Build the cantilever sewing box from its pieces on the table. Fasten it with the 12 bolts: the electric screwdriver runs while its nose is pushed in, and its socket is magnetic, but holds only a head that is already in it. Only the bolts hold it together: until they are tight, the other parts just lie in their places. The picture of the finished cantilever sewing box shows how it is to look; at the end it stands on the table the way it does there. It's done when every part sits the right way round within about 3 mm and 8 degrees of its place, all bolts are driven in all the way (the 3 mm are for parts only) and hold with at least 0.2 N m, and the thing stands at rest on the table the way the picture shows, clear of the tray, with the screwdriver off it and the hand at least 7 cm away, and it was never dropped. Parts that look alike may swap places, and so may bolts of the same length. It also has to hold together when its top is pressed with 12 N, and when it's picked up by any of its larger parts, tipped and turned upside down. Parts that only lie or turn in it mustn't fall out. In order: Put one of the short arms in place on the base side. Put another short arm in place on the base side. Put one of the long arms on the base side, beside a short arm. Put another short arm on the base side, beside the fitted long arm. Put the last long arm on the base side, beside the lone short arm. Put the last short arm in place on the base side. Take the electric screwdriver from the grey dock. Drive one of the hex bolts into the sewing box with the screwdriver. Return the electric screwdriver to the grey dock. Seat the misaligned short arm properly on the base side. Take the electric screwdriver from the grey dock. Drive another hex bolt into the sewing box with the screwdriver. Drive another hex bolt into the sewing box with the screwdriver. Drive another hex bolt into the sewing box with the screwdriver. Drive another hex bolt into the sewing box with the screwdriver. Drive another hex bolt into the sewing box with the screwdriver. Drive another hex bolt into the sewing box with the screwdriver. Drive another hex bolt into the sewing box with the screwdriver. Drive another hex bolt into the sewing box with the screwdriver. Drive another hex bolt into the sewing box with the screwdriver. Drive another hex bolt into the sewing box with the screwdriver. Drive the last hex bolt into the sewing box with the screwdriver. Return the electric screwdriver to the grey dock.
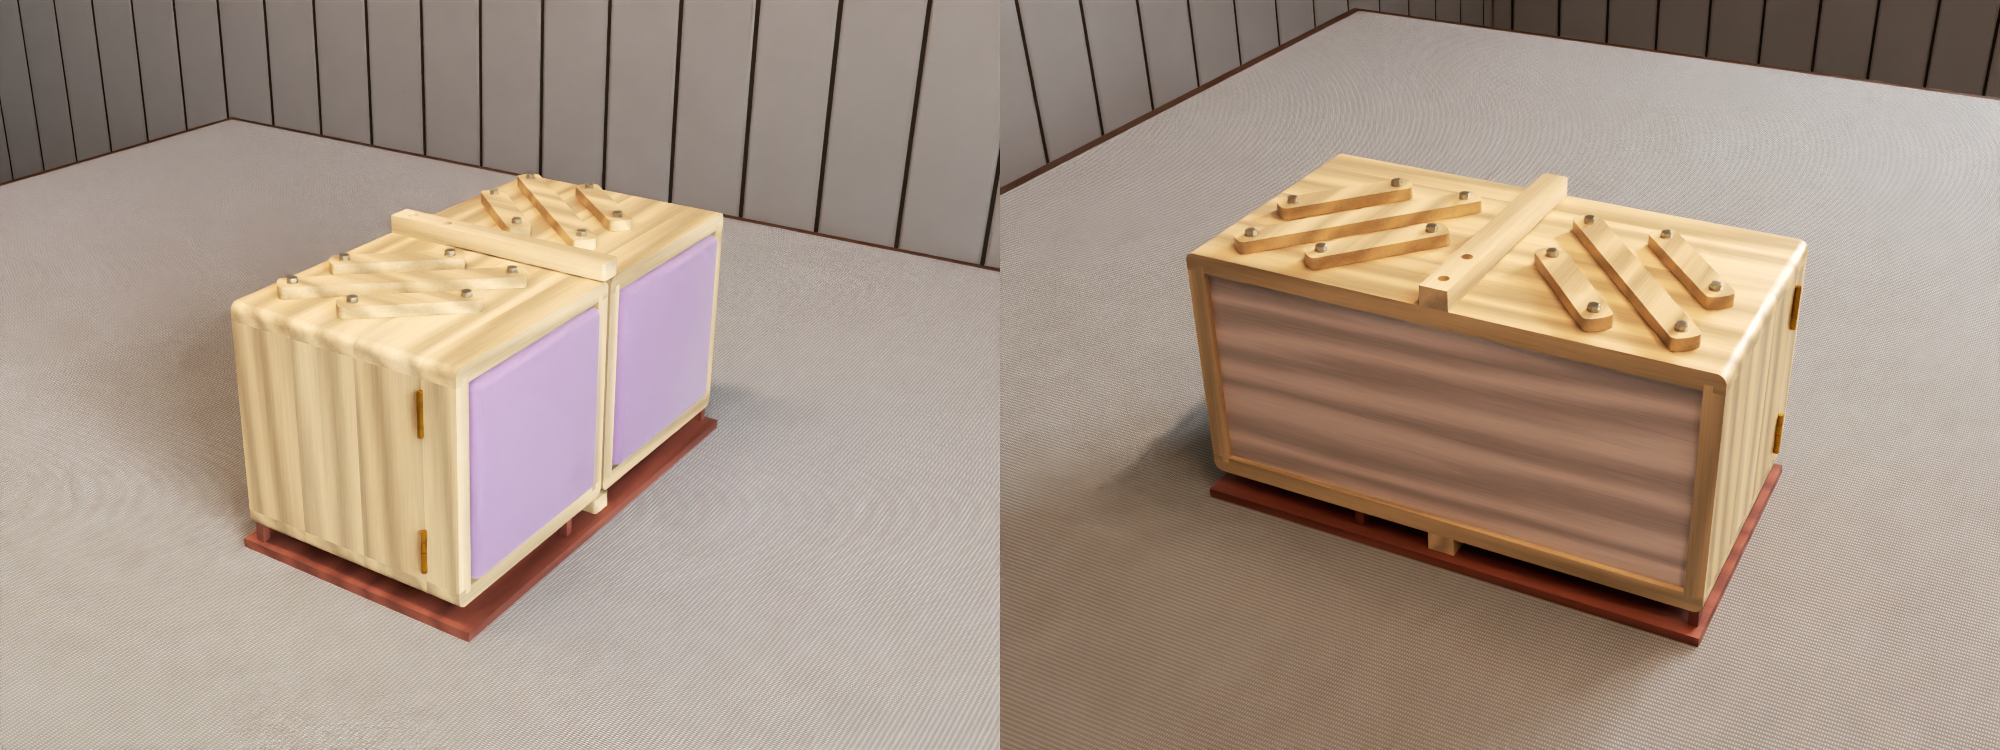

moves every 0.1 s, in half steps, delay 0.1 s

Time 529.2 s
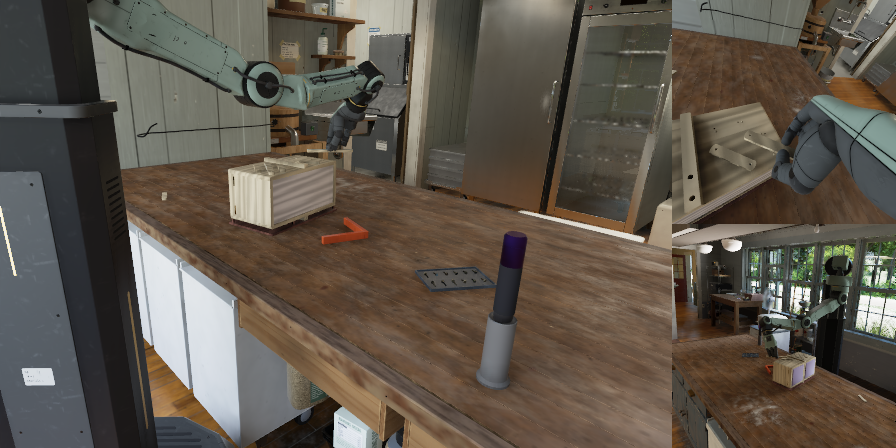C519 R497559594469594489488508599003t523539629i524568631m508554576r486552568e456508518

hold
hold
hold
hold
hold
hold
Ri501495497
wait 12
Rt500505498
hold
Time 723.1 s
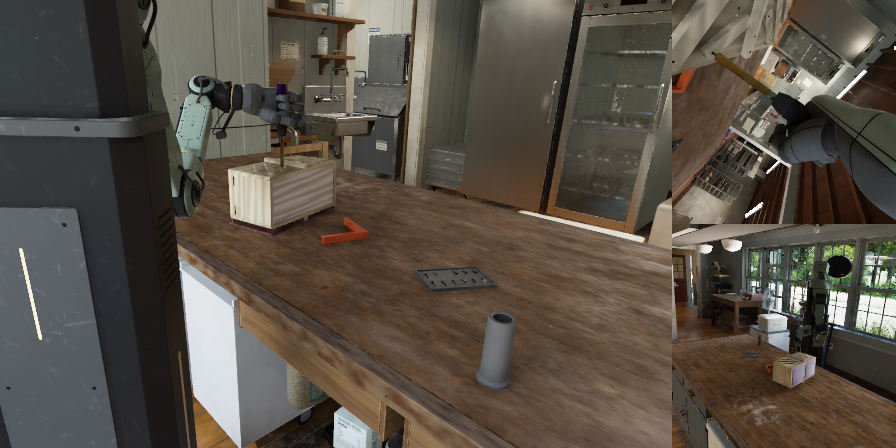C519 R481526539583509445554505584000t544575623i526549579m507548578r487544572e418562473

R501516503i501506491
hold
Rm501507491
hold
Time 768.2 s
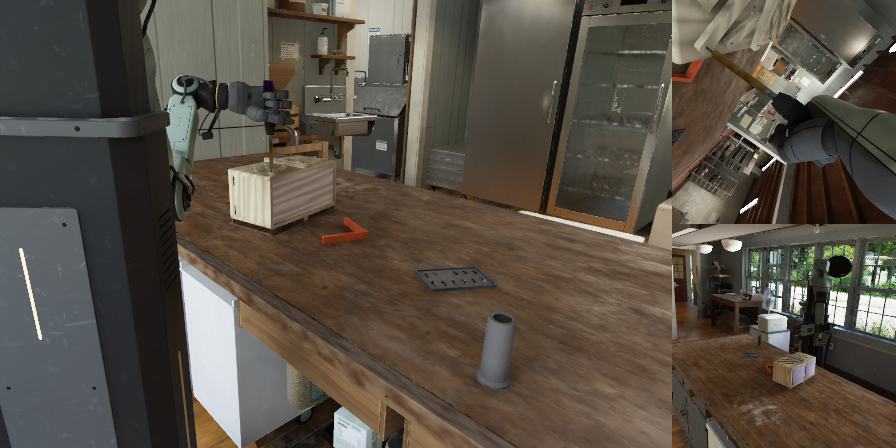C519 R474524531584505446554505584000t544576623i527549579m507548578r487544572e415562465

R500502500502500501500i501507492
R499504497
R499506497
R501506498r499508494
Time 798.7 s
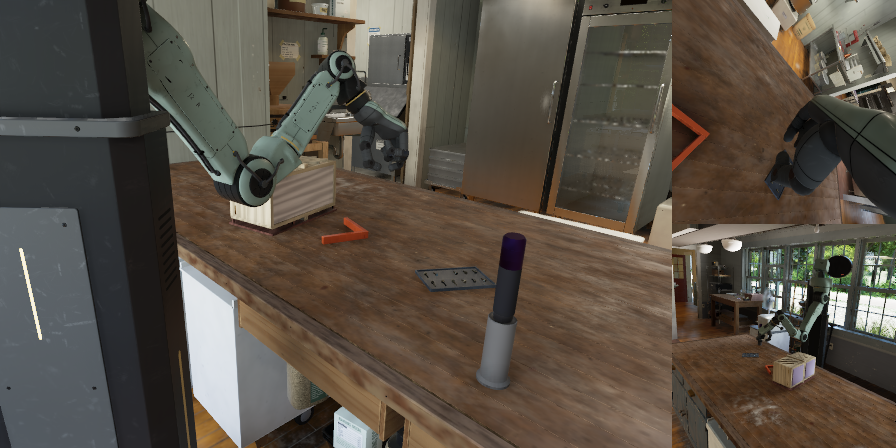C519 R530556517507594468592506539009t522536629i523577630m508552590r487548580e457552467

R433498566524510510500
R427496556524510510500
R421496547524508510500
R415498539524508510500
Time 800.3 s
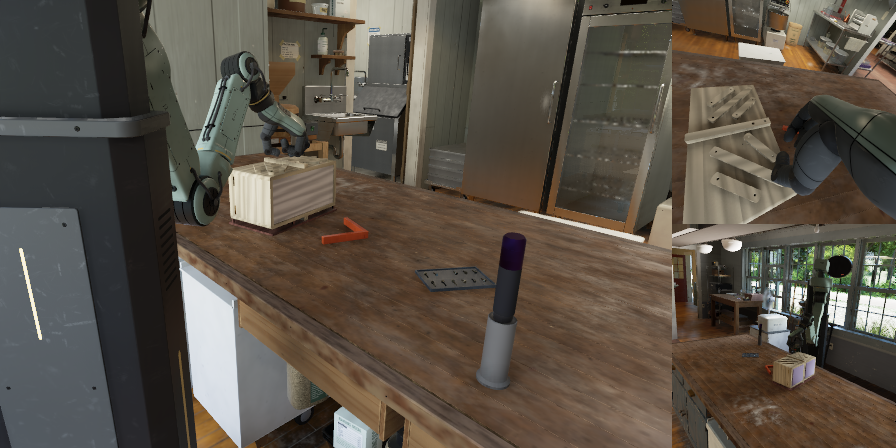C519 R467555549486595529597507522009t522536629i523577630m508552590r487548580e430562463

hold
R500500500
hold
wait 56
R500500504500506500500
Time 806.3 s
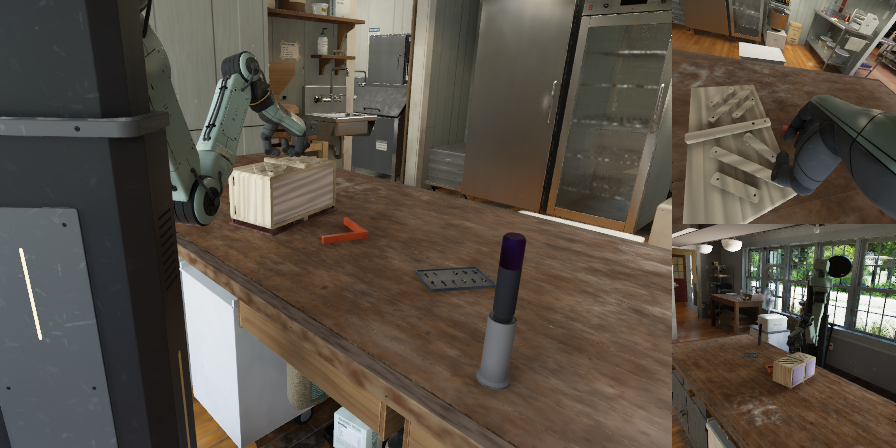C519 R467555549486595529597508522009t522536629i523577630m508552590r487548580e430562463

R496502510497512501500
R494506517496520500500
R493510526493528500500
R492514532493530500500
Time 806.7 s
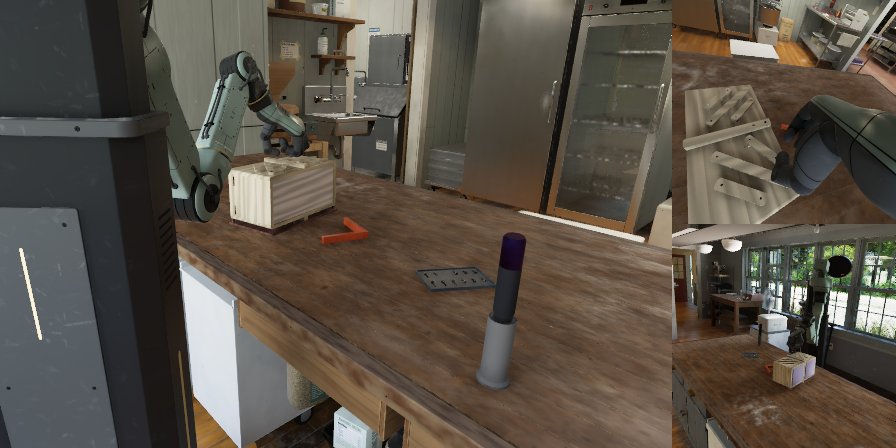C519 R467556551489595529599508513009t522536629i523577630m508552590r487548580e429561466

R492522535494528499500
R496530528496518500500
R501532522
R503524511
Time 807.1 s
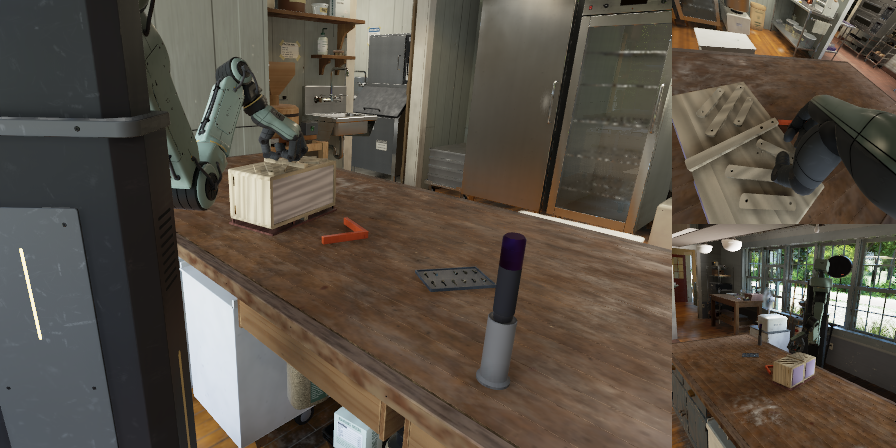C519 R466561558494596526599508493009t522536629i523577630m508552590r487548580e427557473

R501512503
R501504498
hold
R500500500
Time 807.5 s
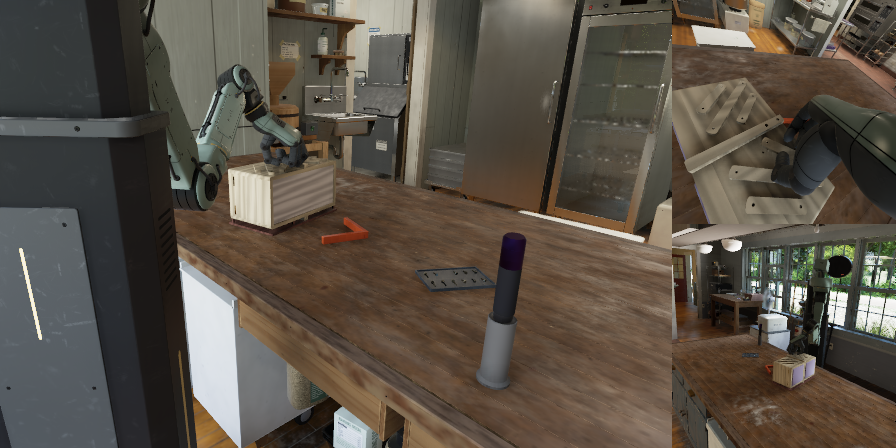C519 R466565559494596526599508493009t522536629i523577630m508552590r487548580e427558473

hold
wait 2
R500504500
R500508500
R500510500e500512500
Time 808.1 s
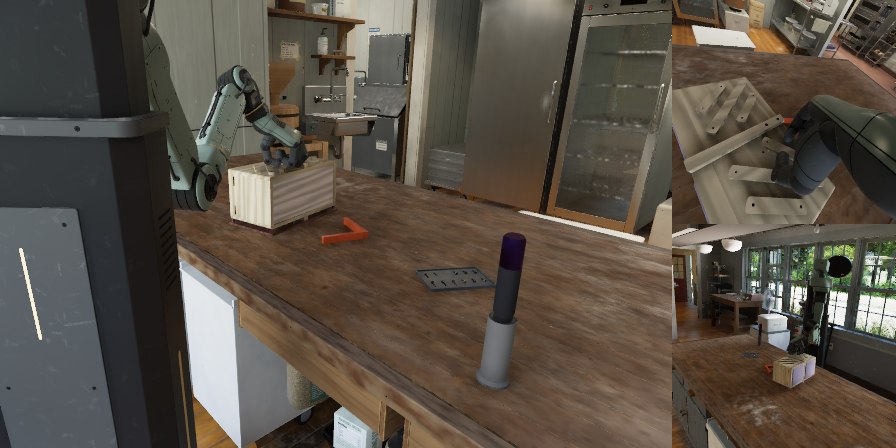C519 R466565559494596526599508493009t522536629i523577630m508552590r487548580e427558472

hold
hold
hold
hold
Ri500499500
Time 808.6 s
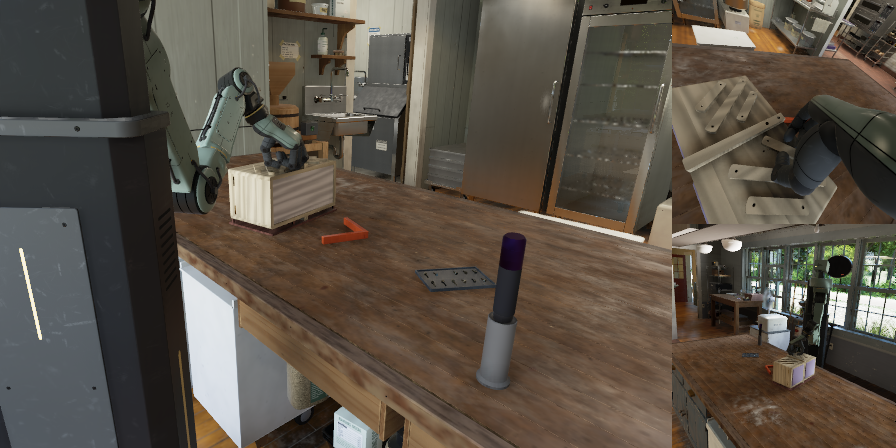C519 R466566559494596526599508493009t522536629i523577630m508552590r487548580e427559473

hold
Rt500502500
Rt500505500i500496500
hold
Ri500495500
Ri500495500
Ri500495500
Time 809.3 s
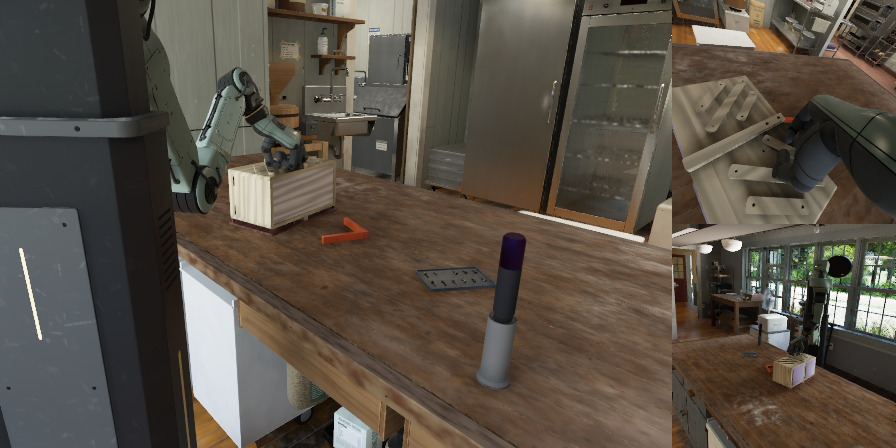C519 R466566559494596526599508493003t522540629i524572630m508552590r487548580e427559473

Rt500498500i500499500
R500500500t501502499i501498499m500500498r500500499
Rt501504498i501497498m500499496r500500496
hold
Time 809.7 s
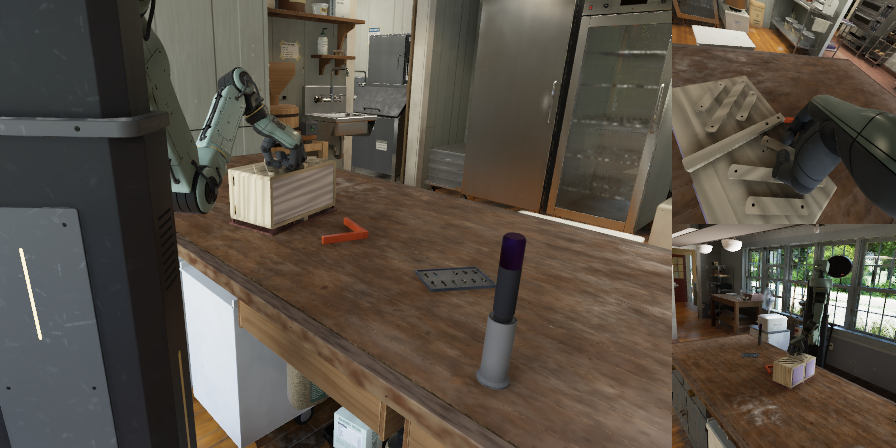C519 R466566559494596526599508493002t522540629i524569631m508552590r487548579e427559473

Rm500500496r500500496
Rt500503499m500500496r500500497
Rm500500496r500501497
Rm500500497
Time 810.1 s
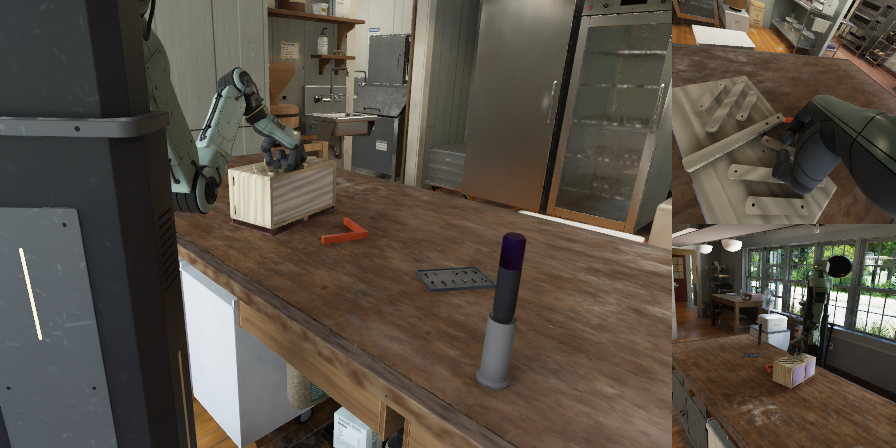C519 R466566559494596526599508493001t522540629i525569631m508552584r487548574e427559473

Ri500497499m500501498r500501498
Rm500501498r500501498
hold
hold
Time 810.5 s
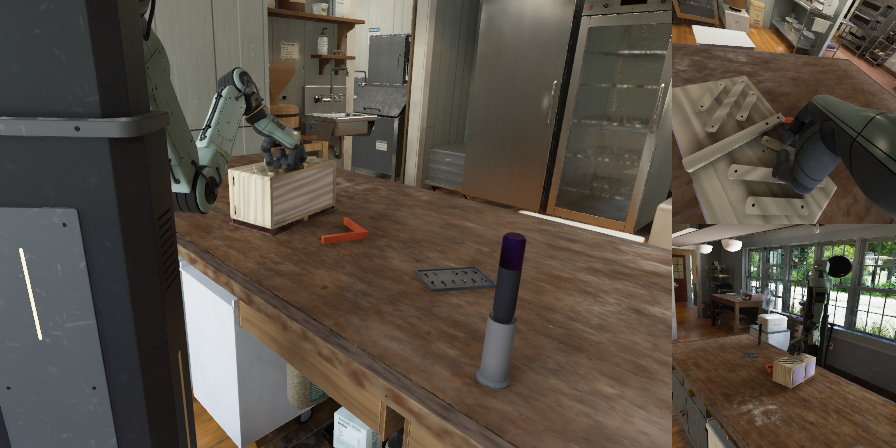C519 R466566559494596526599508493002t522540629i524569631m508553580r487550571e427559473

hold
R500498500
R500494500
R500488500
R500480500
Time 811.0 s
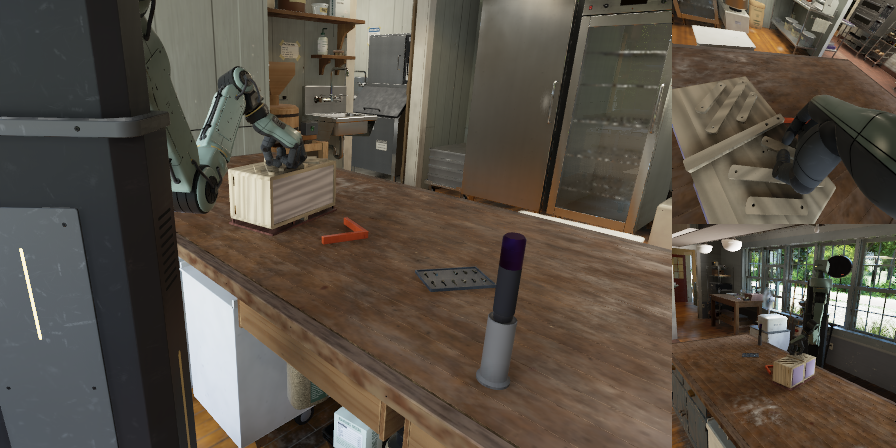C519 R466565559494596526599508493002t522540629i524569631m508553580r487550571e427559473

R500474500
R500472500
R500476500
R500484500
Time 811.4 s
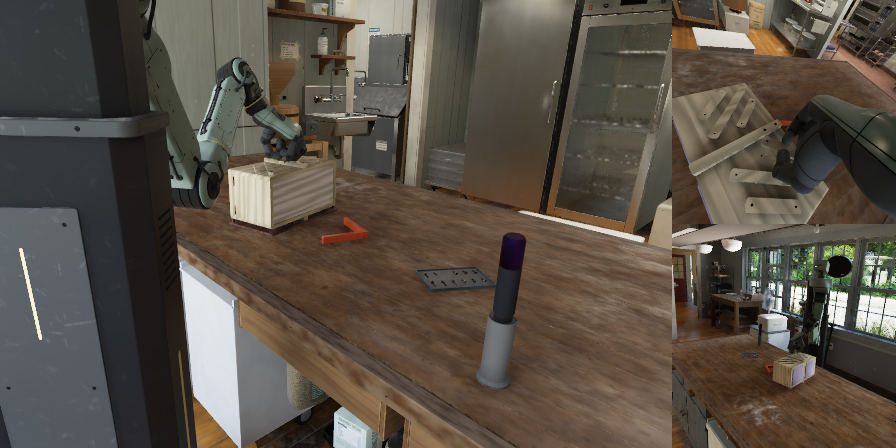C519 R466560559494596526599508493002t522540629i524569631m508553580r487550571e428557475

R500494500
hold
hold
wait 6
R500500496500496500500
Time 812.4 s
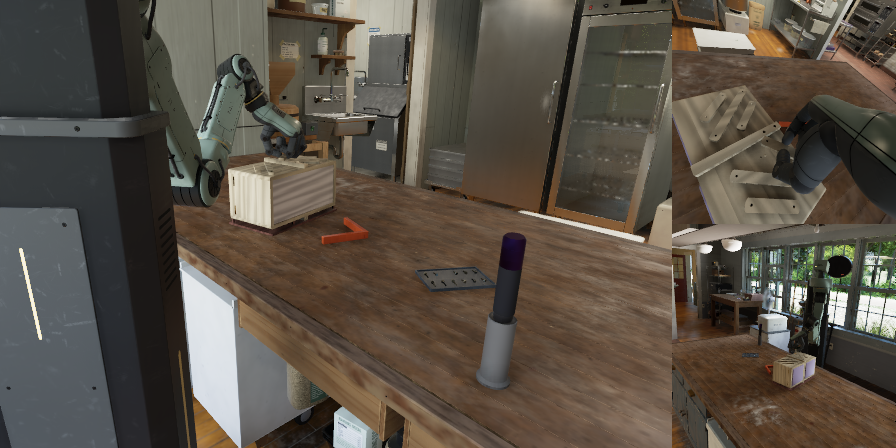C519 R466558559494596526599508493002t522540629i524569631m508553580r487550571e428557477

R501500484503488499500
R504500472506480499500
R506498464507474500500
R505500461506472501500
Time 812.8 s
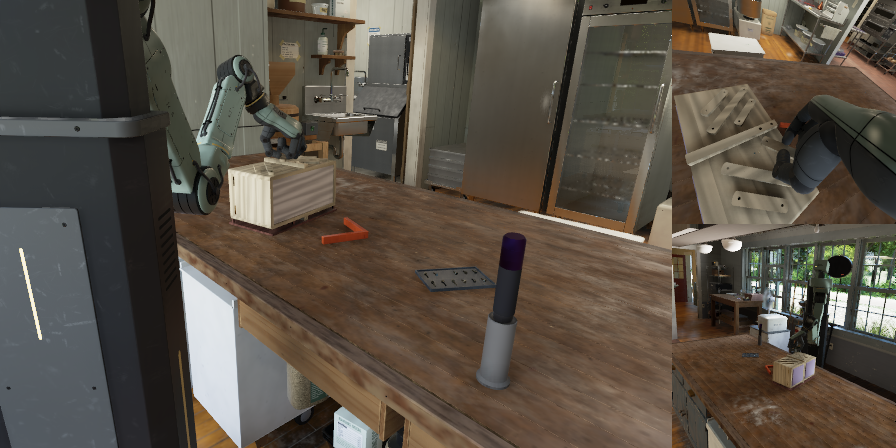C519 R467558555491596527600508505002t522540629i524569631m508553580r487550571e428559472

R503500464504474500500
R503500473504480500500
R501500487
R499500497500498500500
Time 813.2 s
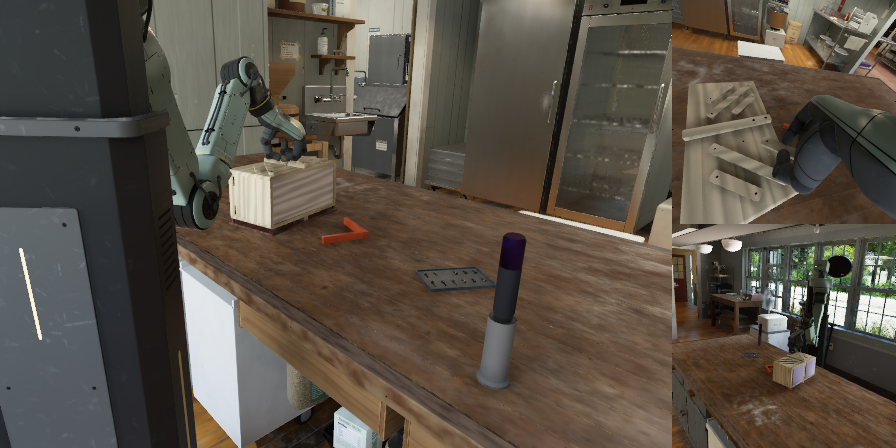C519 R467558548486595529597508522002t522540629i524569631m508553580r487550571e430564462

hold
R500500500
hold
hold
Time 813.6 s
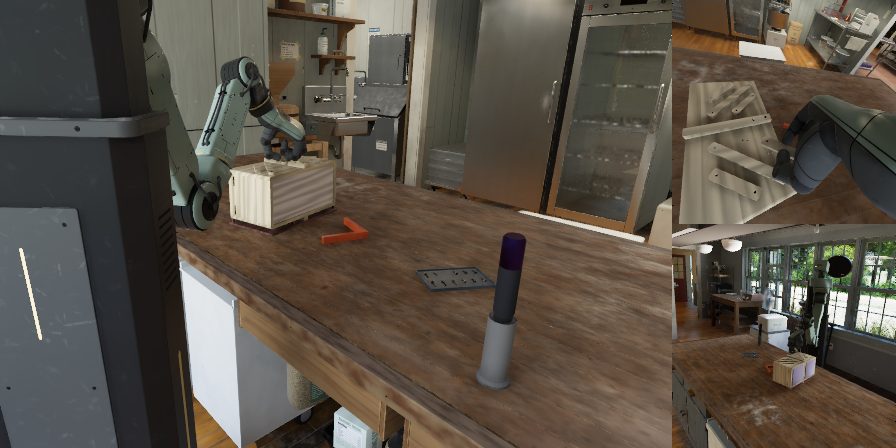C519 R467558548486595529597508522002t522540629i524569631m508553580r487550571e430564462

hold
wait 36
R500502504
R498504511
R496508521
